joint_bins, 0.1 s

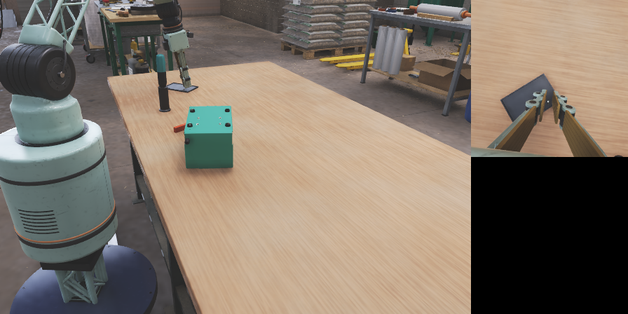R joints 16 41 107 -18 26 -117, 777 -264 43, 9 -17 -98, -90 -44 -1, 17. Torso joints 15. Base. Camera -928 -573 538, 89 4 -46, 5 -100 0

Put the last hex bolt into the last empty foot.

128 128 128 128 127 127 18 128 128 128 128
